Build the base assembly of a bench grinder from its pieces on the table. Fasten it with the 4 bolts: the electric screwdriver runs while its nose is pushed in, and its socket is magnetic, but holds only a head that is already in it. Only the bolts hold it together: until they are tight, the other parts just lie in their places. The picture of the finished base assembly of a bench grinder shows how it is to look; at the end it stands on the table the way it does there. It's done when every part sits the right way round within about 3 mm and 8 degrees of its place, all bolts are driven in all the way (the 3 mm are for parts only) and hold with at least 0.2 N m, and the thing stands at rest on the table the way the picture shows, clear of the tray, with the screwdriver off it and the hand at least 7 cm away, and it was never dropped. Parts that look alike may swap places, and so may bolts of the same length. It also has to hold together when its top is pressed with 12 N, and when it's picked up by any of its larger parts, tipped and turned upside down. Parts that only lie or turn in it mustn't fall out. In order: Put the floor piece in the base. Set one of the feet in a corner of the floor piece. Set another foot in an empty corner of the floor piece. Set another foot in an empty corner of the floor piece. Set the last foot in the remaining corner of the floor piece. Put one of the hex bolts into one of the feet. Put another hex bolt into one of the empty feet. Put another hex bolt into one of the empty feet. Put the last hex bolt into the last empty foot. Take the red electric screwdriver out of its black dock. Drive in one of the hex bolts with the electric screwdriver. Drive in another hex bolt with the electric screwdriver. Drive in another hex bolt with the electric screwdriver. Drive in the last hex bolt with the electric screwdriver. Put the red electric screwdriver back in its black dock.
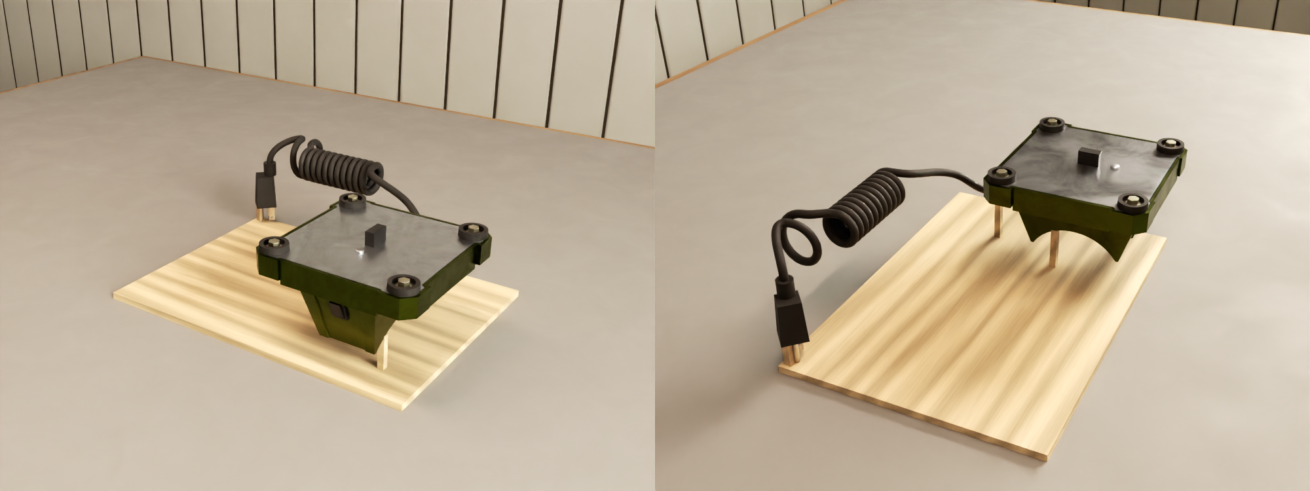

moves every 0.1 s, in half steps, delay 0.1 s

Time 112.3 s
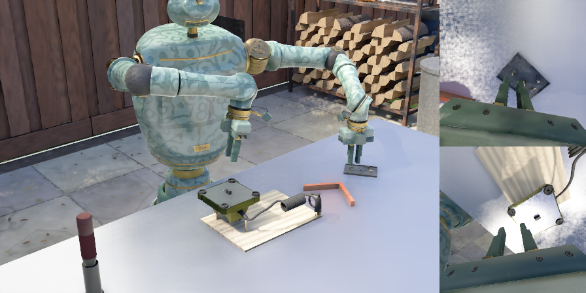C524 R508672622482598495533501405031e445606610 L618706683500600501597500523016e606630752

hold
hold
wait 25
L500500500500500500503
L502508501500502500500
L501516503500504500495
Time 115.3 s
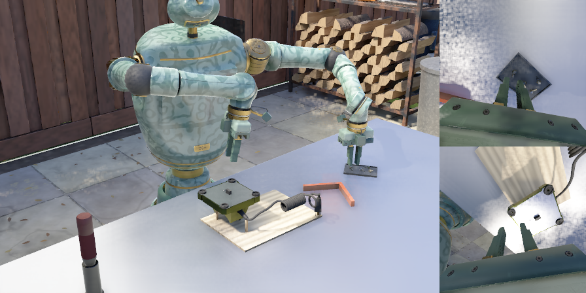C524 R508672622482598495533501405031e445606610 L618707682500600501597500523019e606631751

L499522502498504499500
L499524502498504499500
L498520503
L501514503
hold
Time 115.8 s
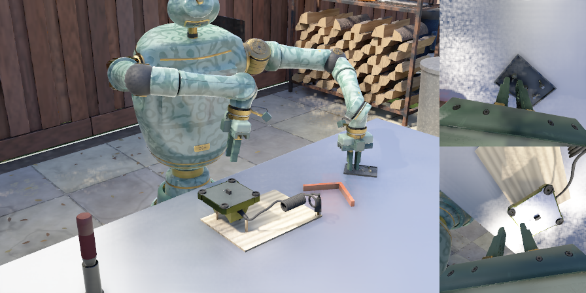C524 R508672622482598495533501405031e445606610 L618712683500600500598500519014e606632751

hold
hold
L499500502500500500486
hold
hold
